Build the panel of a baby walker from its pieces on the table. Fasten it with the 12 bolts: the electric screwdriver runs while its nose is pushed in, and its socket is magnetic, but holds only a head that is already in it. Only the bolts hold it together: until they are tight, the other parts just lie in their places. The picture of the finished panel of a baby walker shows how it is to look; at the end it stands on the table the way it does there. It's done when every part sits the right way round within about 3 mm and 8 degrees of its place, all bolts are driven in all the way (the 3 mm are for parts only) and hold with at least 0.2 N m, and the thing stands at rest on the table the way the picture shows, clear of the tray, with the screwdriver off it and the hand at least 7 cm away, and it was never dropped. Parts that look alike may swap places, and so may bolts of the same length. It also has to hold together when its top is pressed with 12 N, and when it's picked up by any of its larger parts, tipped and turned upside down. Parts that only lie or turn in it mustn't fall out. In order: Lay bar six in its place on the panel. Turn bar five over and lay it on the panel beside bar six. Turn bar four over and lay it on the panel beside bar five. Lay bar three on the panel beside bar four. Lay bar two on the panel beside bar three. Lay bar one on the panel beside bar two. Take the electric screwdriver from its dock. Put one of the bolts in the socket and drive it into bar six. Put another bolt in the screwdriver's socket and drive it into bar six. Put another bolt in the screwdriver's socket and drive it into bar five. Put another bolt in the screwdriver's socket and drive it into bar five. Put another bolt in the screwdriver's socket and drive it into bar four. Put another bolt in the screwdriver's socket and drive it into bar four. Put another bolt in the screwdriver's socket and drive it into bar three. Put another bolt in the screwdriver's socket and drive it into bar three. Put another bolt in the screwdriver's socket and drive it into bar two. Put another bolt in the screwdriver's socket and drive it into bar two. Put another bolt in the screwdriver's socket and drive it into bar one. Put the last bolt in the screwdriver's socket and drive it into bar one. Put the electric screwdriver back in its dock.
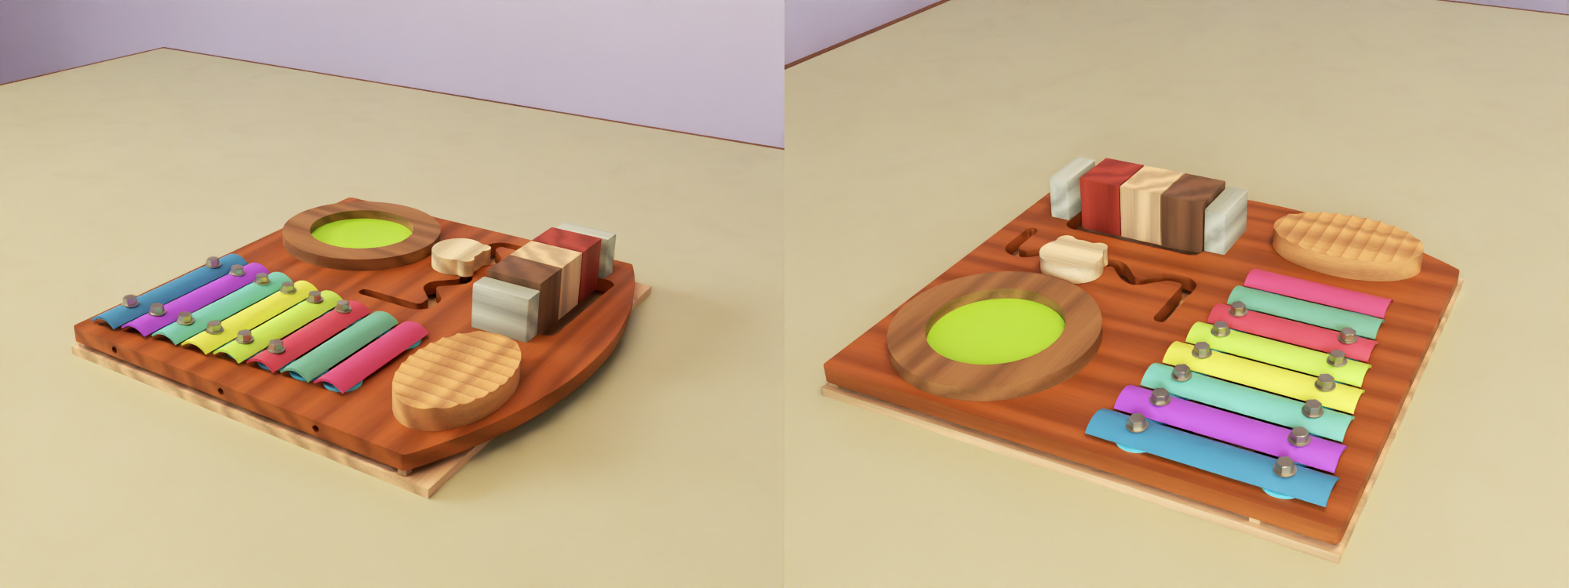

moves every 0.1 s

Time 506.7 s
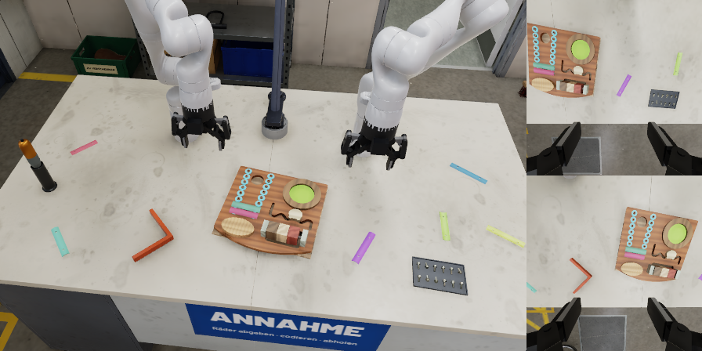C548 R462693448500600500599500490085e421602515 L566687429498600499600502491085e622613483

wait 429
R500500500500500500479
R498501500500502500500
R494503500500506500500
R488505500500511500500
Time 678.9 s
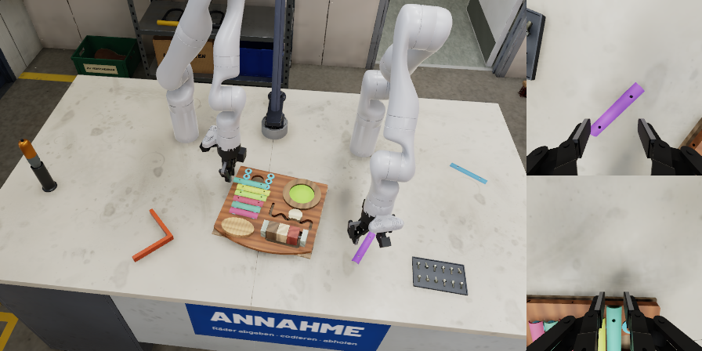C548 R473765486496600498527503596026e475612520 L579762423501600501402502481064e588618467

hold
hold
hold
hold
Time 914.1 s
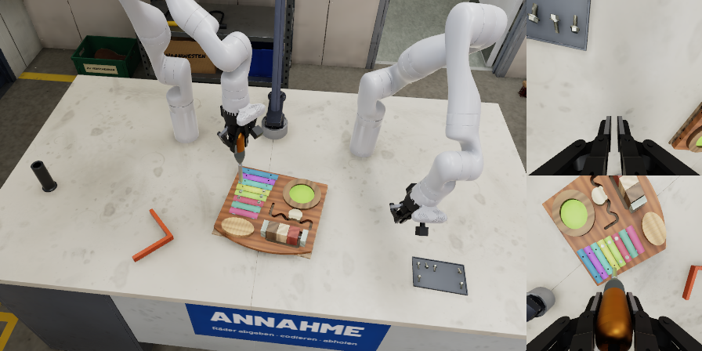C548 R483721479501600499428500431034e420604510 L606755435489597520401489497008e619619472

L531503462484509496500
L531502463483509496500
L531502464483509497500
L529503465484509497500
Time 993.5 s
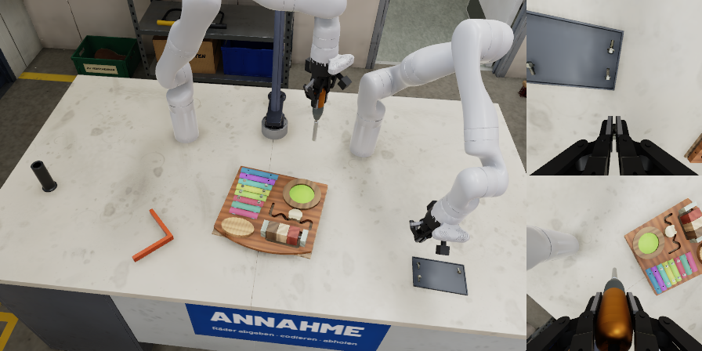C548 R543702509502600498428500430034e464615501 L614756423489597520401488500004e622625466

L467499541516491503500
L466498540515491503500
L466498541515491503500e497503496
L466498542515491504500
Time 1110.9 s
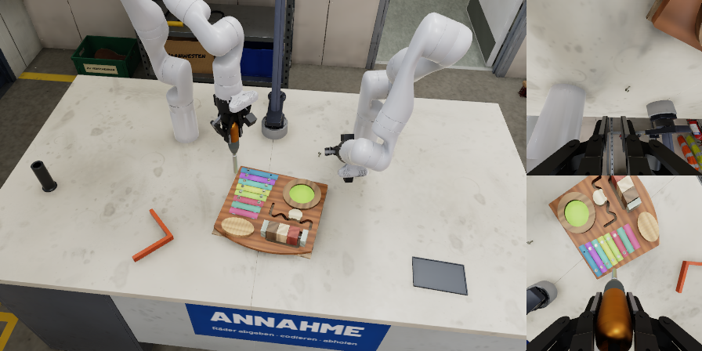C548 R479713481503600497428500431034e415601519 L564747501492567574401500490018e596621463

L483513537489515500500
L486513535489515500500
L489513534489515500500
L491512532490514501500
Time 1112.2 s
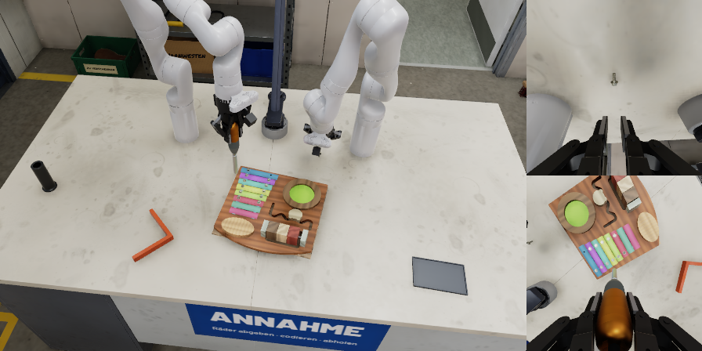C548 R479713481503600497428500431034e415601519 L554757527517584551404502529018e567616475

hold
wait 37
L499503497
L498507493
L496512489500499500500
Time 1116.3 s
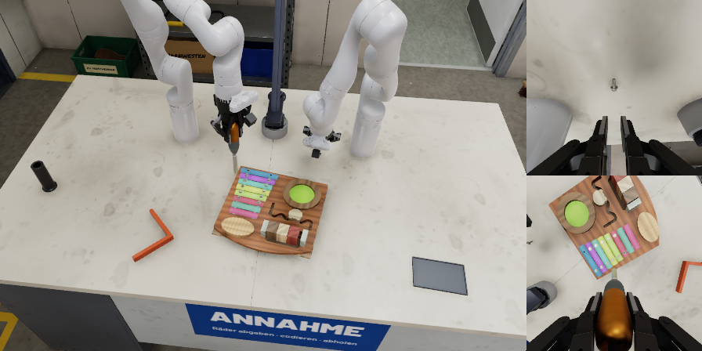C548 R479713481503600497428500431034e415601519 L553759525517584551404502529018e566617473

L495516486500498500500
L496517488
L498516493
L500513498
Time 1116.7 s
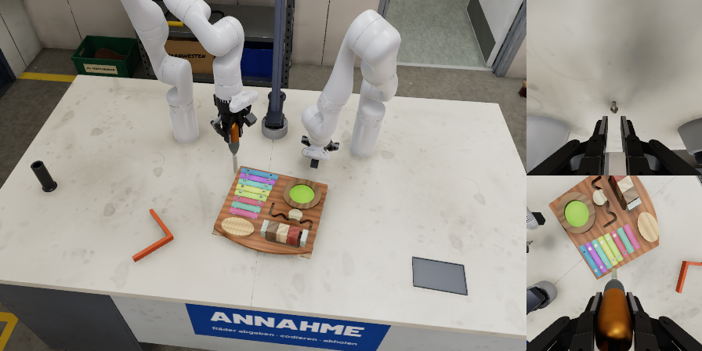C548 R479713481503600497428500431034e415601519 L552766521516584552404502527018e562624466

L499510499
L500507500
L500505500
hold
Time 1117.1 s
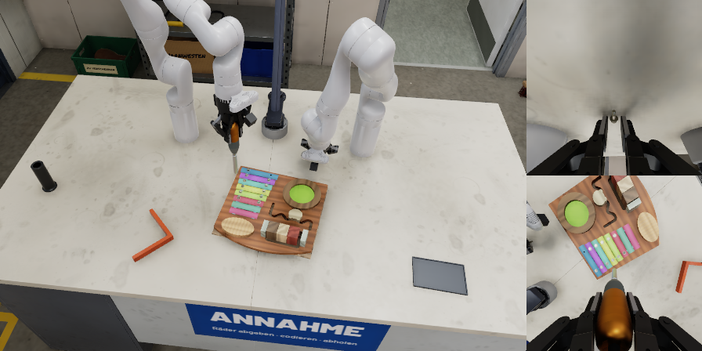C548 R479713481503600497428500431034e415601519 L552769521516584552404502527018e560627464

L500501500
L500500500499500500491
hold
L500500500500500500500
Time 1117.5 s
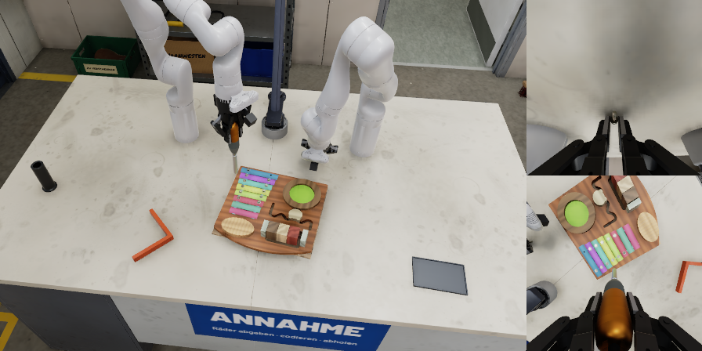C548 R479713481503600497428500431034e415601519 L552769521516585551404502527011e559627464

hold
hold
L500500500500500500497
hold
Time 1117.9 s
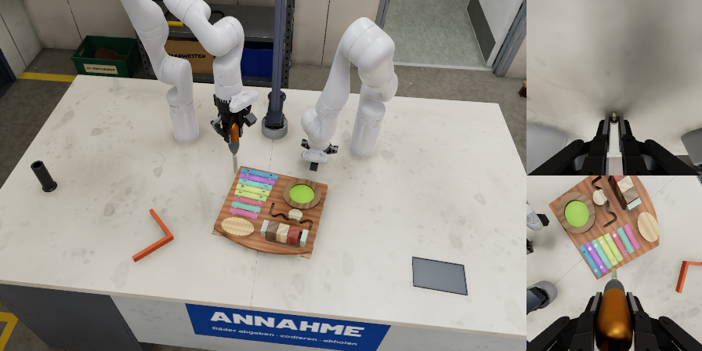C548 R479713481503600497428500431034e415601519 L552769520516584551404502527011e559627464

L500496500
L500490500
L494489497500498500500
L486491493500495500500
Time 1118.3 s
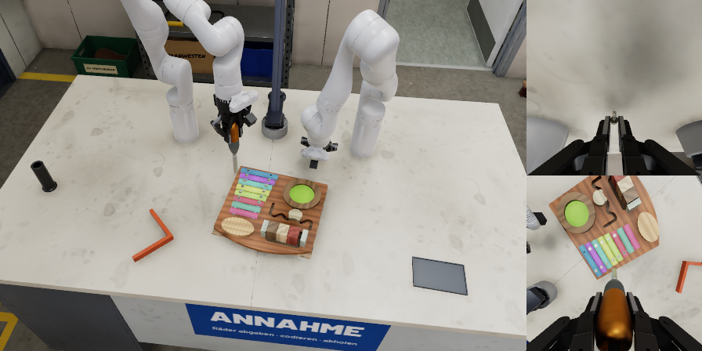C548 R479713481503600497428500431034e415601519 L550766520515584551403502525011e562624466

L475495489500491500500e508499497
L467497486500488500500
L462500484501486500500
L462500484501486500500
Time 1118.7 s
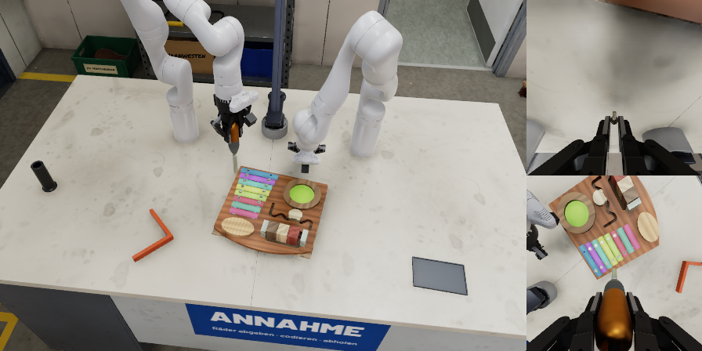C548 R479713481503600497428500431034e415601519 L539764515508584553401503510011e563624465

L462501483500486500500
L462500483500486500500
L467502485500487501500
L475505489500490501500
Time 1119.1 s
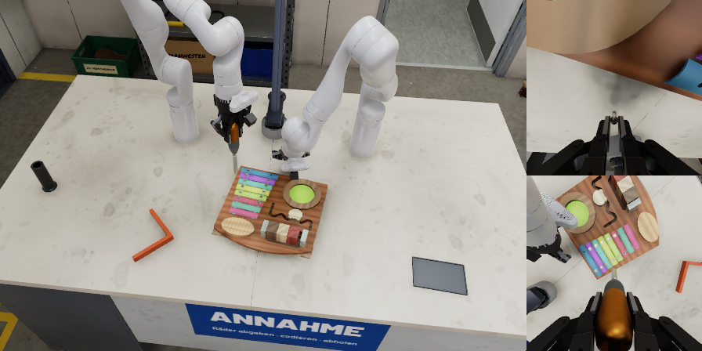C548 R479713481503600497428500431034e415601519 L522765507496585553401503489011e561626464

L487508494
L495510497500498500500
L500509500
L500506501500500501505
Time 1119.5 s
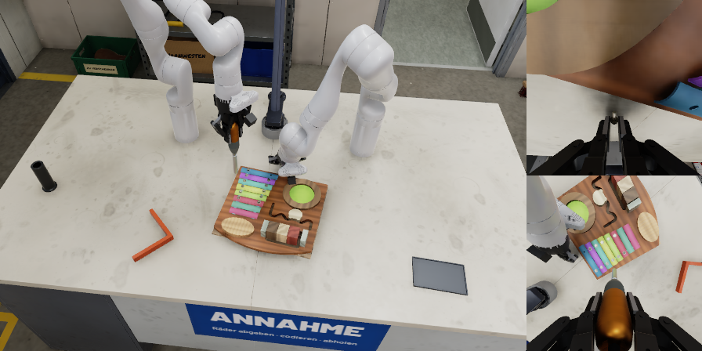C548 R479713481503600497428500431034e415601519 L520769506495584553401503486011e559630461

L500503500500500501500
hold
L500500500
hold
L500496500
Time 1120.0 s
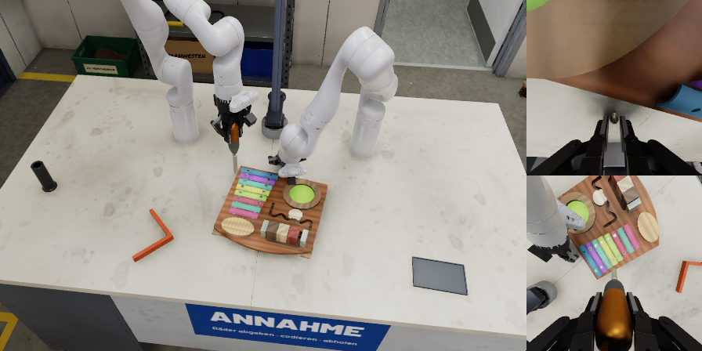C548 R479713481503600497428500431034e415601519 L520769506494584554401502486016e559631460

L500491501500500500494
L500486501498500499500
L500484501494500499500
L500486501490500499500
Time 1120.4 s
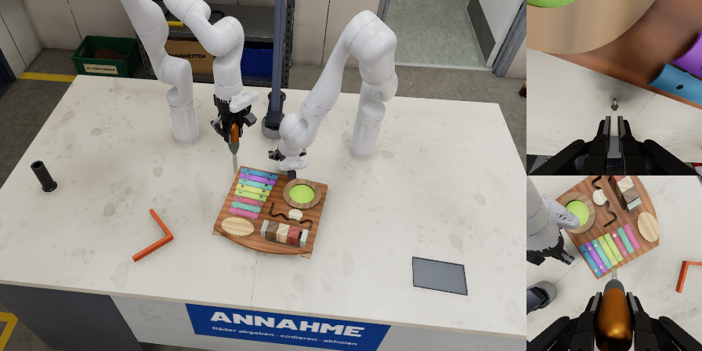C548 R479713481503600497428500431034e415601519 L520763506495587549401502485010e560625466

L500492502486500498500
L500496502484500497500
L499496502483500497500
L499496501482500498500
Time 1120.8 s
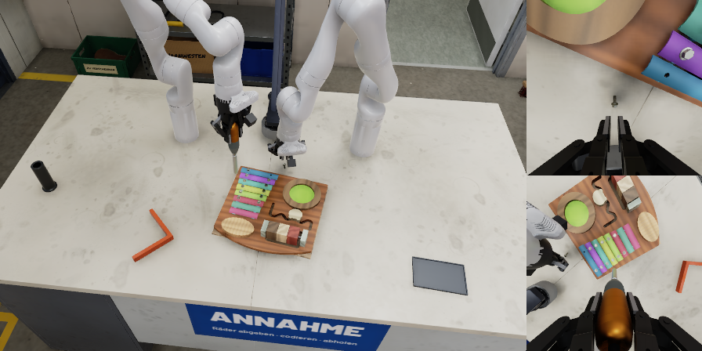C548 R479713481503600497428500431034e415601519 L520761507498596528401502484010e555614485

L500496502483501498500
L500496502484501497500
L499496501484500497500
L500496502484500498500
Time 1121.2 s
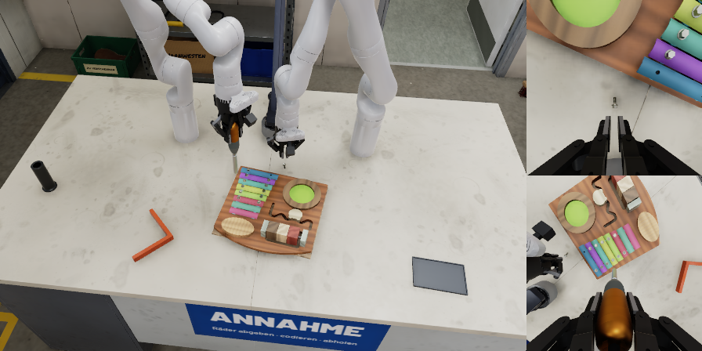C548 R479713481503600497428500431034e415602519 L520759508501600506401502484010e550608508

L499496502485500498500
L500497502486500498500
L500497501487500498500
L500497501489500498500
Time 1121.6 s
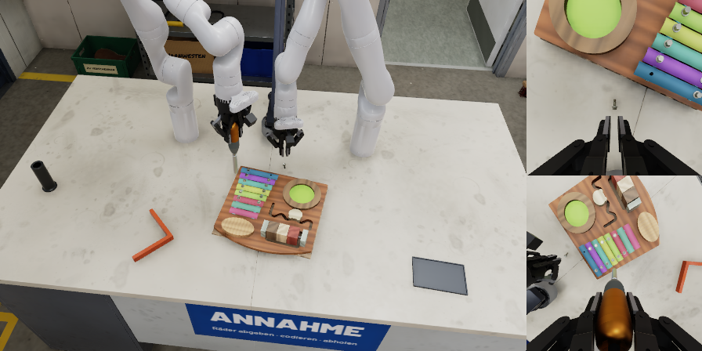C548 R479713481503600497428500431034e415601519 L519758509504599487401501484010e548607527

L499498500492500499500
L500500500
hold
hold
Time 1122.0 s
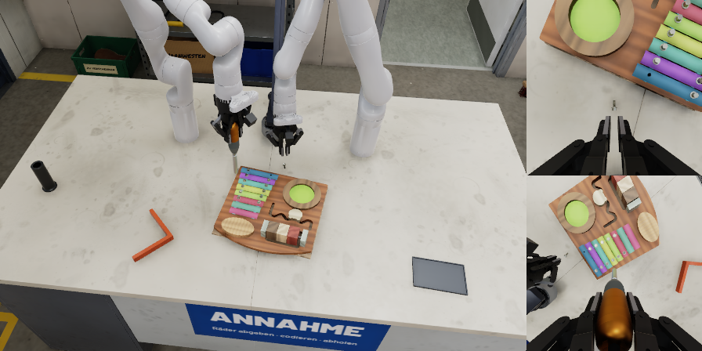C548 R479713481503600497428500431034e415601519 L519757509504598482401501484010e547607533

hold
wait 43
L500502498500500500503
L501506495500500500503
L502511491500500500503
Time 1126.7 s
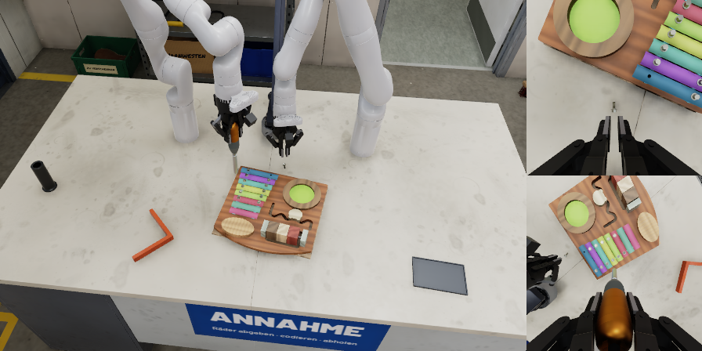C548 R479713481503600497428500431034e415601519 L519758509504598482401501484010e545608533

L502515488500500500496
L502517488
L501517491
L501514495
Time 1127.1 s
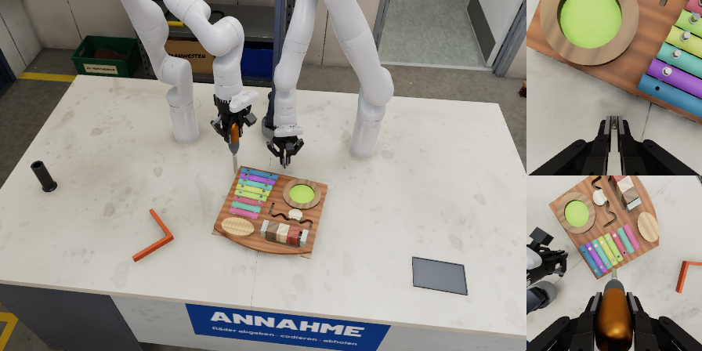C548 R479713481503600497428500431034e415601519 L520765504504598483401502484007e537612530

L501510498
L500507500
L499505500
L499504500
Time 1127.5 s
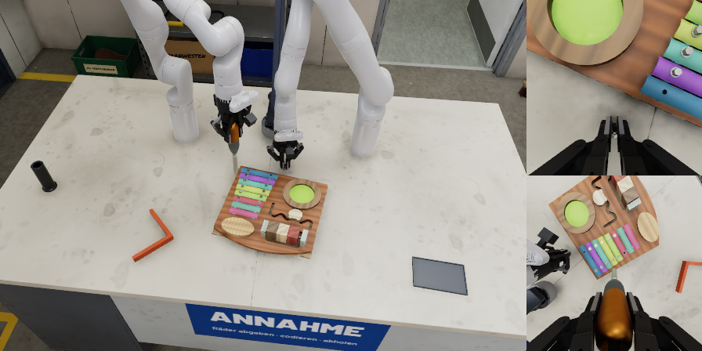C548 R479713481503600497428500431034e415601519 L520769503504598482401502484007e533615530

hold
L500501500500500500495
L500501500500500500492
hold
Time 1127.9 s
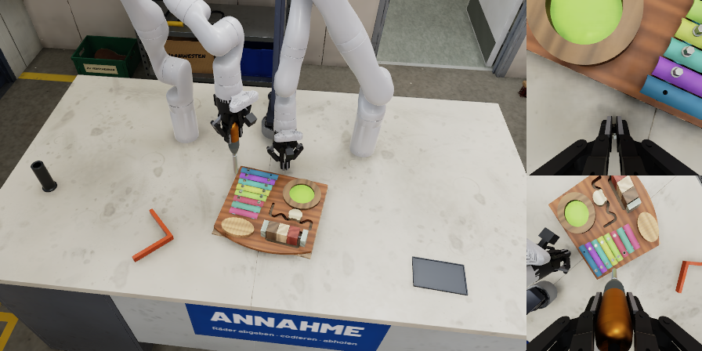C548 R479713481503600497428500431034e415601519 L520769503504598482401502484004e533615530

hold
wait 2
L500500500
L500495500
L501489500
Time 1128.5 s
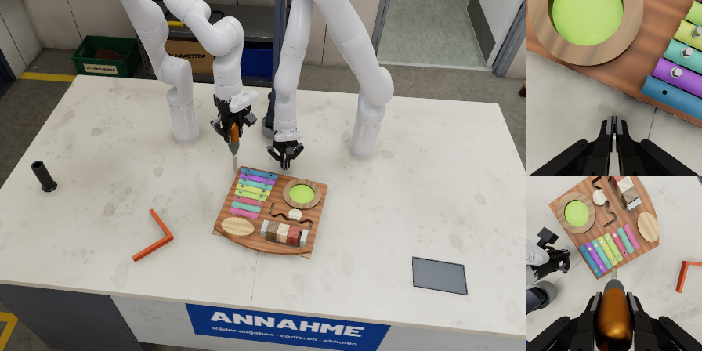C548 R479713481503600497428500431034e415601519 L520768503504598482401501484004e533615530

L500480500
L500475500
L499477500
L500484500
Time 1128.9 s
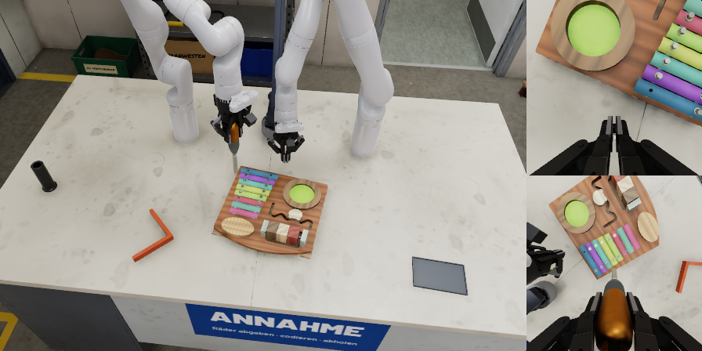C548 R479713481503600497428500431034e415601519 L520758503504598482401501484004e544608530

L500492500
hold
hold
L500500500
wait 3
L501500500501500500500
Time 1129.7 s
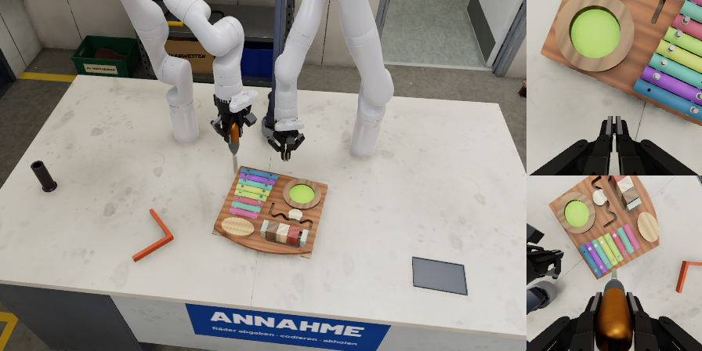C548 R479713481503600497428500431034e415601519 L520757503504598482401502484004e546607530

L503500500504499501500
L506500500507498503500
L508499499509496505500
L509498499511496505500
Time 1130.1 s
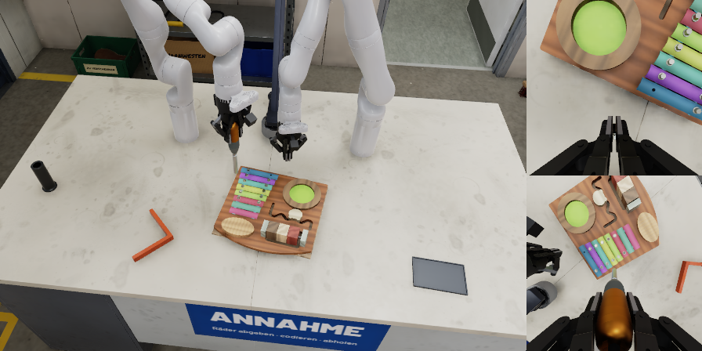C548 R479713481503600497428500431034e415601519 L522757503502599489402500482004e550606522

R501499500 L509498499512496505500
R504498501501500500500 L510499499512496504500
R507497502 L510499499511496505500
R510497502501501500500 L509498499511496505500
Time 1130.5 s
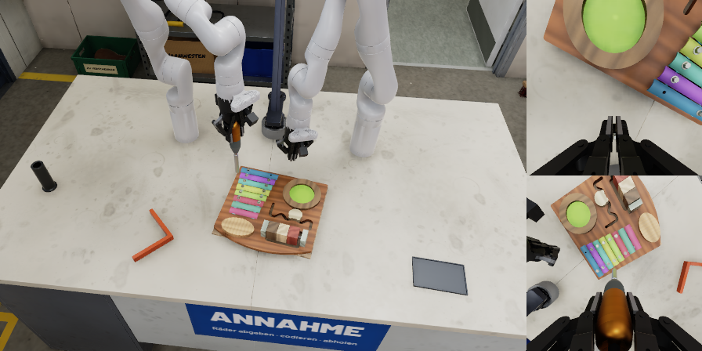C548 R480712481503600498428500431034e416602518 L527757502495600506403496475004e560605507

R517495504502501500500 L509498499511496505500
R523493505503501500500 L509499499512496505500
R527492507503501500500e512506479 L510500499512496505500
R532491509502501500500 L510499499513495505500
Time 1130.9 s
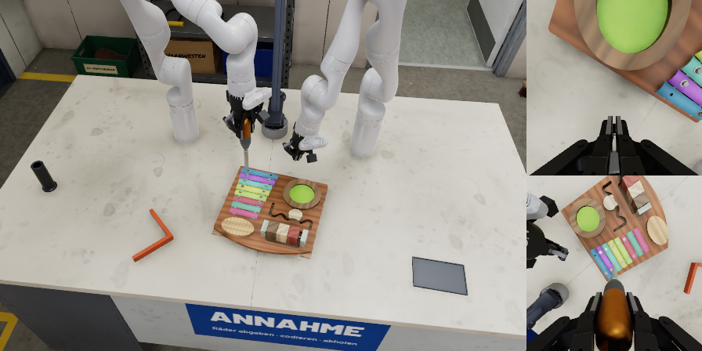C548 R489710483503600501427503432034e419603511 L530756502487597520405494469004e570606493

R537489511502501500500 L511499499514495506500
R541488513502501501500 L512499498515495507500e542518453
R544488514 L513499499517494507500
R546488517 L513498499517494507500
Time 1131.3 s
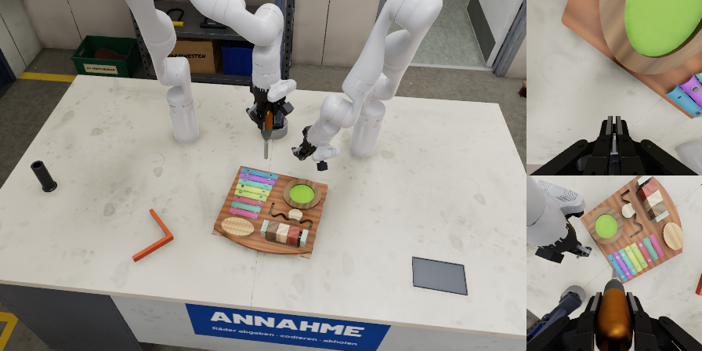C548 R506705489502600504426504433034e431607503 L536756501477589538409493460004e586612476

R545488518500500501500e536510486 L513498499517494507500
R544488520499500501500 L513498498517494508500
R544488521498500500500 L513498497517494508500
R544488524497499499500 L514497498517494507500
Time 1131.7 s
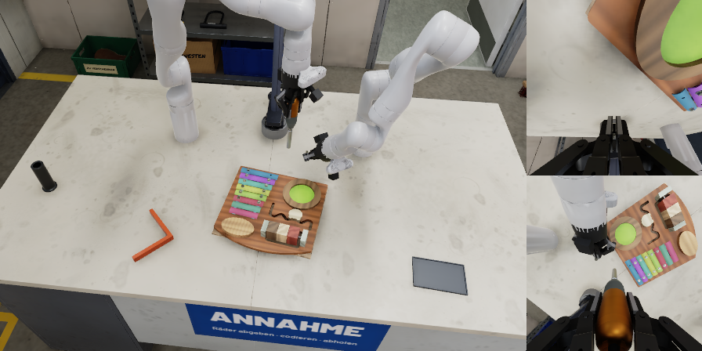C548 R525701497501600503426502433034e447610499 L541755500463575555413493451004e605624461

R542489524497498499500 L514497498517494507500
R538495524497498498500 L514498498517494507500
R533502521497498498500e528508503 L514498498517494507500
R521508514 L511498502517494507500
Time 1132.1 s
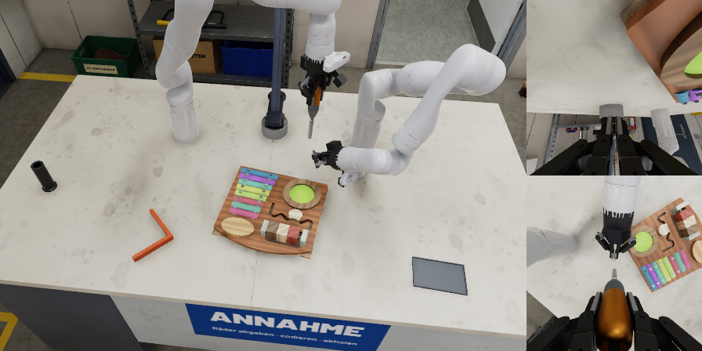C548 R541699507502600499427500431034e461614501 L547753499451556567419497442004e621637452

R509510505499499499500 L507498506516495506500
R501509500 L500498510511497504500
L495499512505498502500
L494500510e503507497
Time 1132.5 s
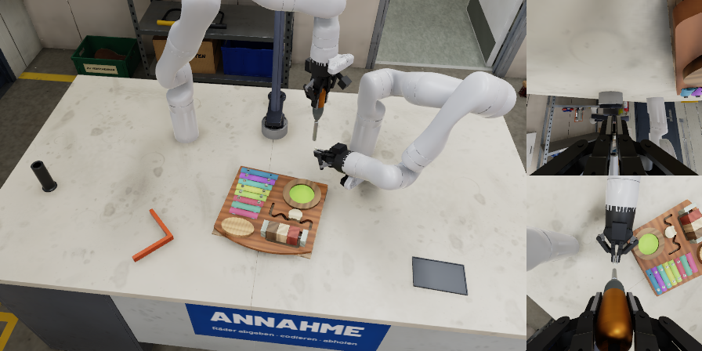C548 R543702508503600498428500431034e464615501 L548753503444541572422502438004e628649447

hold
L500500500
hold
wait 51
R500501499
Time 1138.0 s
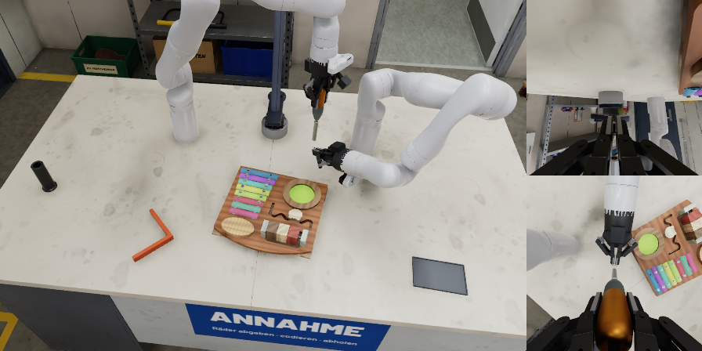C548 R543702508503600498428500431034e463615501 L547753504443542571422502437004e629649447

R501506498
R501511497
R501512498
R502510499
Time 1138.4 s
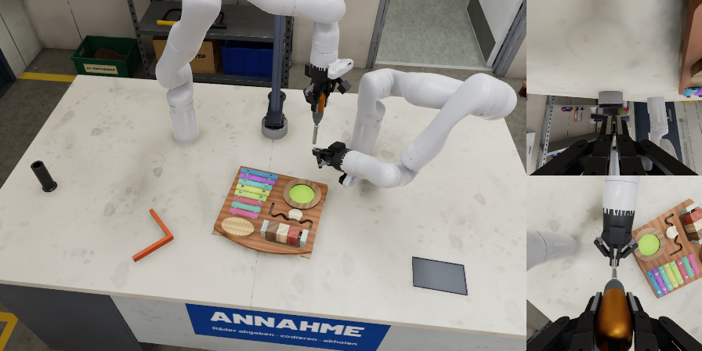C548 R543706508503600498428500431034e464616499 L547753504443541571422502437004e629649447

R501507499
R500505500 L500499500
R500502500
R501502500
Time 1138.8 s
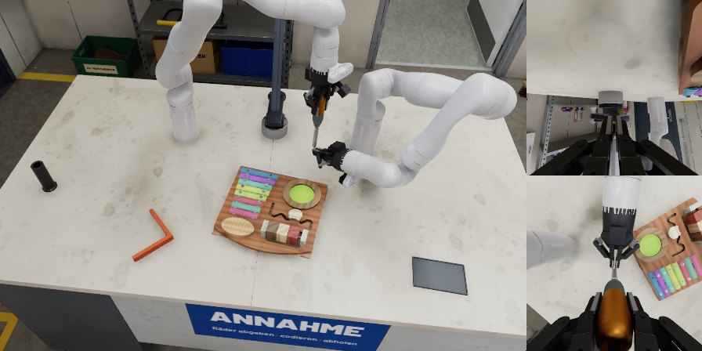C548 R544709507503600498428500431034e465616499 L547753504444542571422502437004e629649447

R500503500
R500504500
R500505500
R500506500
